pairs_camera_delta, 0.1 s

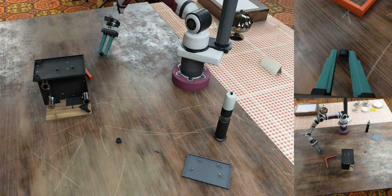R -224 -231 1441, -32 94 -7, -91 -28 32, 23. Camera 795, 1 -75 -66

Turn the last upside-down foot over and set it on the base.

position x=-1 y=+1 z=-3 rotation rx=+11.4 ry=+3.2 rz=-4.3
